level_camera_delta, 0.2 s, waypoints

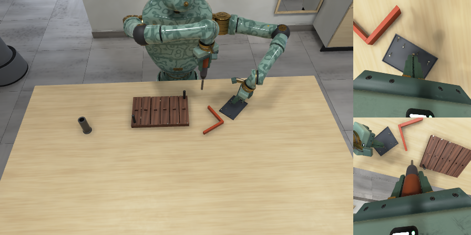R 120 890 924, 0 100 0, -85 0 -52, 34. L 305 1142 915, -37 93 3, 39 12 91, 2. Base. Camera 1190, -1 82 58, 100 1 0

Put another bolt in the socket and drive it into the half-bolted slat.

R500499500500500500466 L467490500506491531499 B500500500
